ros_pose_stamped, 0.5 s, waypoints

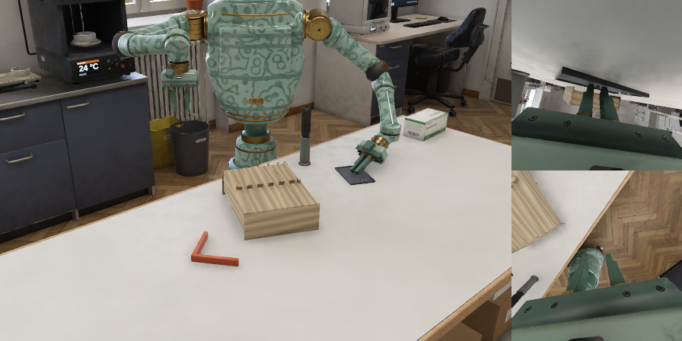R 472 -251 292, 0 0 -100, 0 -100 0, 32. L 382 367 18, 52 -67 -53, 79 61 0, 12. Base. Camera 2195 -17 834, -91 1 -41, 1 100 0
right_pose: {position: {x: 0.4724, y: -0.2508, z: 0.2923}, orientation: {x: 1.000, y: 0.002, z: -0.001, w: 0.000}}
right_gripper: {position: 0.0319}
left_pose: {position: {x: 0.3824, y: 0.3671, z: 0.0178}, orientation: {x: 0.387, y: 0.784, z: -0.215, w: 0.435}}
left_gripper: {position: 0.0124}
base: {forward: 0.0000, left: 0.0000, turn_left: 0.000}

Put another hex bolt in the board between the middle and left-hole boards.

left_pose: {position: {x: 0.3825, y: 0.3662, z: 0.0312}, orientation: {x: 0.388, y: 0.783, z: -0.216, w: 0.434}}
left_gripper: {position: 0.0000}
base: {forward: -0.0001, left: 0.0000, turn_left: 0.000}
